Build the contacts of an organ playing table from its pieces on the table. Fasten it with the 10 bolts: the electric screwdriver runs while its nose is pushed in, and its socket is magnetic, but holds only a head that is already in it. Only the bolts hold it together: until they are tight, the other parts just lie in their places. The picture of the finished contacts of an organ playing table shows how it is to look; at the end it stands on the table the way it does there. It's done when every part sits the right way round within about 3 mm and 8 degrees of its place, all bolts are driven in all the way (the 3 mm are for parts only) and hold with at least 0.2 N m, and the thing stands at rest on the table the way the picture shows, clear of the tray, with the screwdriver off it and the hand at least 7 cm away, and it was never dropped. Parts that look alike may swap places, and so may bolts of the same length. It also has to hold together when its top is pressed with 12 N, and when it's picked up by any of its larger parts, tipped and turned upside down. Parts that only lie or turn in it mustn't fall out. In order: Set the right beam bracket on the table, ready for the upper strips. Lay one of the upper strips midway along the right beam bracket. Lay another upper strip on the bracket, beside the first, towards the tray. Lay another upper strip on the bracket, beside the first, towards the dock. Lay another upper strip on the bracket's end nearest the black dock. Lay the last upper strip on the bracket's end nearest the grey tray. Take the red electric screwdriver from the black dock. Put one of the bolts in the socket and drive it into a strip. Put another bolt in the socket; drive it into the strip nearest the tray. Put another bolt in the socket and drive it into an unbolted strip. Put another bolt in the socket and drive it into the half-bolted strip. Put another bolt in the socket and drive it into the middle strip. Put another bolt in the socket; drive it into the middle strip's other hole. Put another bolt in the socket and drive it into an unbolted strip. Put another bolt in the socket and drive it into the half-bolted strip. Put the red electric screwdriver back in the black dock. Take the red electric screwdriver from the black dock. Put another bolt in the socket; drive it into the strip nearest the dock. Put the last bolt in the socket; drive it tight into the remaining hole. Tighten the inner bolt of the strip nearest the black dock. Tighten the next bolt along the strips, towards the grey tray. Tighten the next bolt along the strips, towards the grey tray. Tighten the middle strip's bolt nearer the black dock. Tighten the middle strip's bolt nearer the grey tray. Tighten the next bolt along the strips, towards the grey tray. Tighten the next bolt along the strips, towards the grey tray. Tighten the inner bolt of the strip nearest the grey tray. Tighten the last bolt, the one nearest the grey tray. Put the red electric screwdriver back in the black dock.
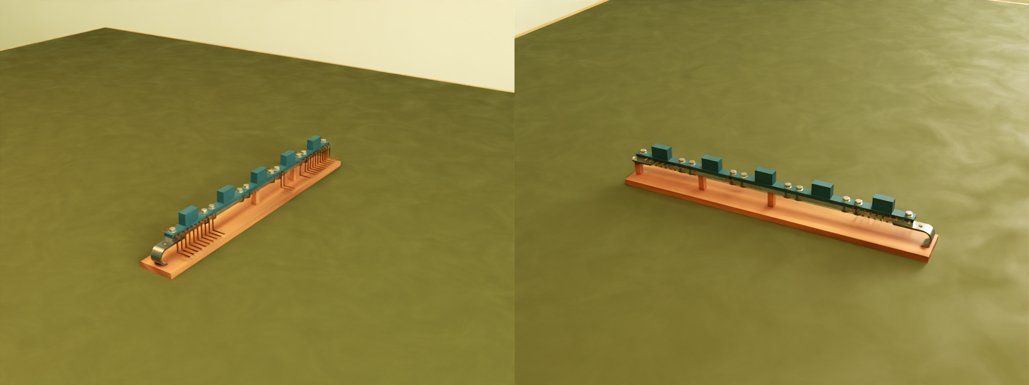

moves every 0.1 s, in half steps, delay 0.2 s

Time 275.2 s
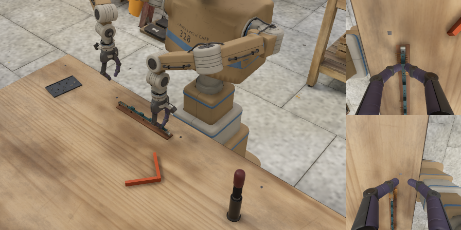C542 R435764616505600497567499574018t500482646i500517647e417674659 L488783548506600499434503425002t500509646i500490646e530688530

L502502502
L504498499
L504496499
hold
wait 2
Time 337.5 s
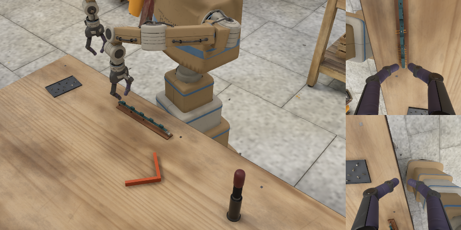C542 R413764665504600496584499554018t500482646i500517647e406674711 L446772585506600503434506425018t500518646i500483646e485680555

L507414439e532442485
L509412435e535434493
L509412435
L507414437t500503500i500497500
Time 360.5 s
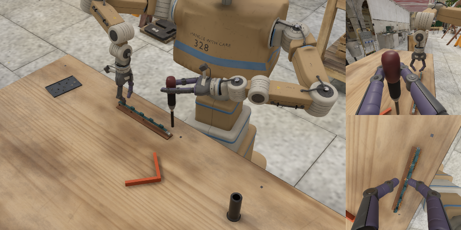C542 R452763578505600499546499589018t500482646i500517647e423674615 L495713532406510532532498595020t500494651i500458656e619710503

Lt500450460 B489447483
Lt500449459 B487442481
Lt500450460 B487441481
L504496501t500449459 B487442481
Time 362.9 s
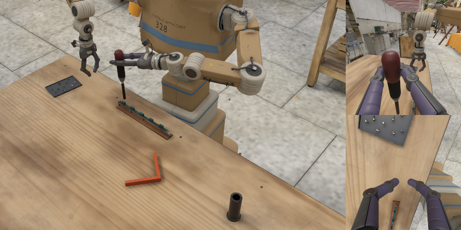C542 R411764624505600498556499583018t500482646i500517647e386674664 L448713574410510543543498590019t500494651i500458656e567710531

Lt500450460
Lt500449459i500569482
Lt500450460
Lt500449459
Lt500450460
Lt500449459
Lt500450460
Lt500449459
Lt500450460
Lt500449459
Lt500450460
Lt500449459
Lt500450460
Lt500449459
Lt500450460
Lt500449459
Lt500450460
Lt500449459
Lt500450460
Lt500449459
Lt500450460
Lt500449459
Lt500450460
Lt500449459
Lt500450460
Lt500449459
Lt500450460
Lt500449459
Lt500450460
Lt500449459
Lt500450460
Lt500449459
Lt500450460
Lt500449459
Lt500450460
Lt500449459
Lt500450460
Lt500449459
Lt500450460
Lt500449459
Lt500450460
Lt500449459
Lt500450460
Lt500449459
Lt500450460
Lt500449459
Lt500450460
Lt500449459
Lt500450460
Lt500449459
Lt500450460
Lt500449459
Lt500450460
Lt500449459
Lt500450460
Lt500449459
Lt500450460
Lt500449459
Lt500450460
Lt500449459
Lt500450460
Lt500449459
Lt500450460
Lt500449459
Lt500450460
Lt500449459
Lt500450460
Lt500449459
Lt500450460
Lt500449459
Lt500450460
Lt500449459
Lt500450460
Lt500449459
Lt500450460
Lt500449459
Lt500450460
Lt500449459
Lt500450460
Lt500449459
Lt500450460
Lt500449459
Lt500450460
Lt500449459
Lt500450460
Lt500449459
Lt500450460
Lt500449459
Lt500450460
Lt500449459
Lt500450460
Rt500492503i500508502 Lt500449459
Rt500474506i500526505 Lt500450460
Rt500456503i500545503 Lt500449459
Rt500457498i500547498 Lt500450460
Rt500467494i500533495 Lt500449459
Lt500450460
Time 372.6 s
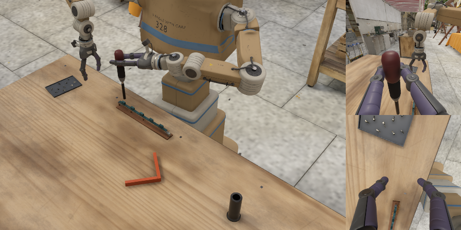C542 R411764624505600498556499583085t500448651i500550652e386674664 L448713574410510543543498590019t500494651i500458656e567710531

Lt500449459
Lt500450460
Rt500501500i500501499 Lt500449459
Lt500450460
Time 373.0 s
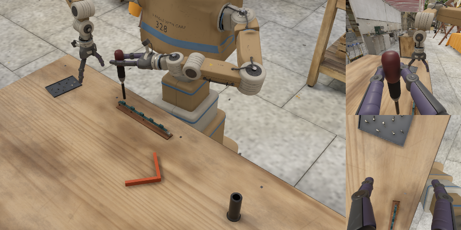C542 R411764624505600498556499583126t500424646i500573647e386674664 L448713574410510543543498590019t500494651i500458656e567710531

Lt500449459
Rt500501500i500499500 Lt500450460
R502498502498508498500t500512500i500488500 Lt500449459
R504498499493520495500t500512500 Lt500450460
R505500497487538488500t500511500i500489500 Lt500449459
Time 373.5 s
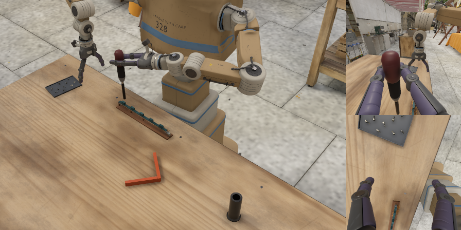C542 R411764624506600498556499583126t500426646i500572647e386674664 L448713574410510543543498590019t500494651i500458656e567710531

R505500495482556481500t500507499i500490499 Lt500450460
R507502494480570476500t500506500i500489500 Lt500449459
R509502494481578469500t500505500i500489500 Lt500450460
R509504492484580463500t500506500i500488498 Lt500449459
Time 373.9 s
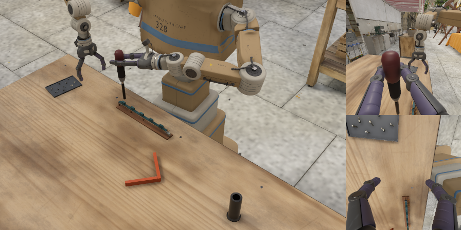C542 R412764622513598485579499561099t500441646i500557647e384677672 L448713574410510543543498590019t500494651i500458656e567710531

R508504490487580458500t500507500i500488495e497538574 Lt500450460
R508504490490576453500t500508500i500488489 Lt500449459
R510502490491576449500t500508500i500487486 Lt500450460
R509502492495572448500t500508496i500489489e506534558 Lt500449459i500568482
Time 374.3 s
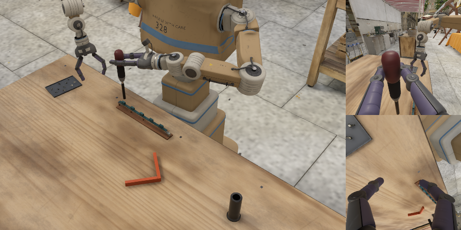C542 R414764617524590464597478509076t500449646i500541643e382685687 L448713574410510543543498590019t500494651i500458656e567710531

R509504492499568445500t500508493i500490494 Lt500450460
R509506492502566440500t500508490i500490498 Lt500449459
R509508492503564436500t500512488i500488500 Lt500450460
R508506490506560431500t500510491i500489500 Lt500449459
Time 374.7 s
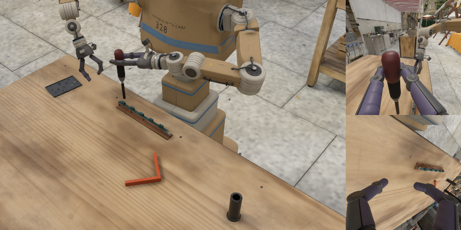C542 R414764613534578447574443464051t500460641i500527631e383693700 L448713574410510543543498590019t500494651i500458656e567710531

R510504490507556427500t500508495i500495500 Lt500450460i500568483
R510504490509550427500t500505498i500496500 Lt500449459
R510506490511546426500t500505499 Lt500450460
R510506490513540426500t500505500 Lt500449459
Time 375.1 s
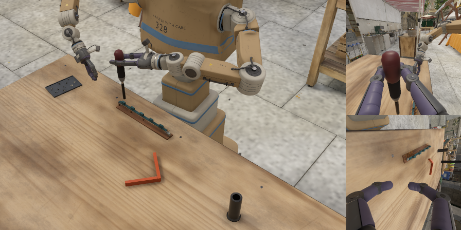C542 R412765610544561434517422439028t500472631i500517631e385699706 L448713574410510543543498590019t500494651i500458656e567710531

R512506491514536421500t500507500 Lt500450460
R512506491515532417500t500506500 L502496502500500502500t500449459
R512508489519528414500t500505500 L501498504505500505500t500450460i500569482
R512506487519522416500t500504500 L494502511517498513500t500449459i500570482
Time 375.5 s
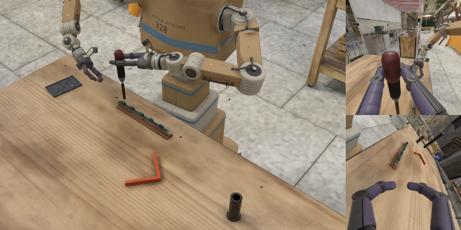C542 R412768608552542426458437435019t500479630i500515631e385704705 L448713574410510543543498590020t500494651i500457657e567710531

R514506487519518416500t500500499i500498498 L488506521532498526500t500450460
R519508482516512429500t500503498i500494497 L482508530546498535500t500449459
R523508475510506449500t500502500i500501500 L477510536554500542500t500450460i500570481e467624564
R523508473506504470500i500502501 L478510533549502539500t500449459
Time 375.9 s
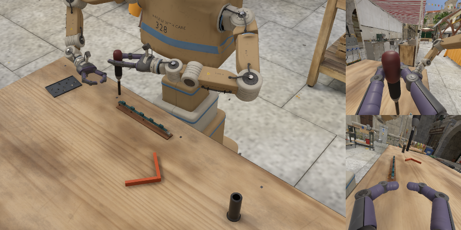C542 R413772606559519422424483438015t500483630i500514630e385714700 L446713577410492542543489590020t500494651i500458657e566719533

R519506475501502487500t500500501 L487506523535502529500t500450460
R513502485 L495502513520500518500t500449459
R507498492 Lt500450460
L502496502502500502500t500449459
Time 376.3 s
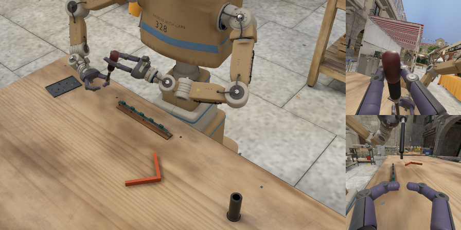C542 R417775601561510421421500439013t500485630i500514630e387723694 L442714582416459536548473583019t500494651i500459656e560740545

Lt500450460
R502498502 Lt500449459
Lt500450460
Lt500449459
Lt500450460
Lt500449459
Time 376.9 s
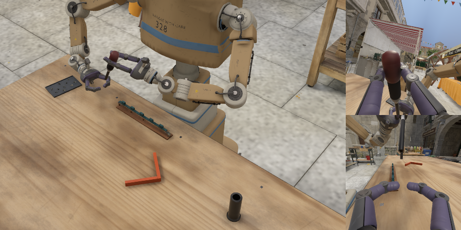C542 R417775600561510421421500439014t500484630i500515630e387724693 L442714582416457534549472583019t500494651i500459656e559743548

Lt500450460
Lt500449459
Lt500450460
Lt500449459
Lt500450460
Lt500449459
Lt500450460
Lt500449459
Lt500450460
Lt500449459
Lt500450460
Lt500449459
Lt500450460
Lt500449459
Lt500450460
Lt500449459
Lt500450460
Lt500449459
Lt500450460
Lt500449459
Lt500450460
Lt500449459
Lt500450460
Lt500449459
Lt500450460
Lt501449459
R498496509 L501496504493500497500t500450460
R488496519502500502500 L496496509486498491500t501449459
R468494533512500510500 L489494517473498479500t501450460
R449492548527500521500 L484494522461498469500t501449459e484424452
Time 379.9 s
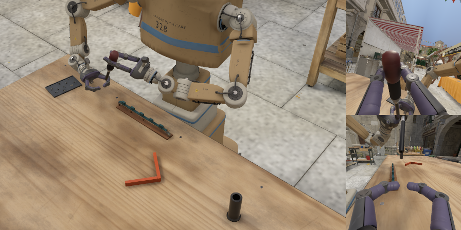C542 R416775601561510421421500439014t500484630i500515630e387723694 L441714582416460536548474584019t500494651i500459656e559742547

R436486553542500534500 L482494522452500465500t501450460
R431484549556500541500 L482494522452502465500t501449459
R426486548565498547500 L485492517461502471500t501450460
R427486550570498552500 L492494510473502481500t501449459
